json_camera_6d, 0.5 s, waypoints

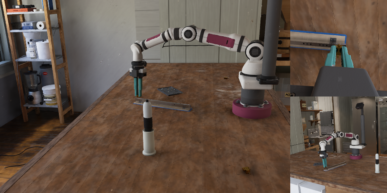R -36 -13 1563, 0 97 24, -88 -11 46, 11. Camera 516, -4 -95 -31
{"arm": {"position": [-0.036, -0.013, 1.563], "rotation": [-0.477, 0.215, -0.852, -0.879, -0.111, 0.463], "gripper": 0.011}}

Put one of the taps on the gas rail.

{"arm": {"position": [-0.036, -0.007, 1.564], "rotation": [-0.476, 0.215, -0.853, -0.879, -0.111, 0.463], "gripper": 0.007}}
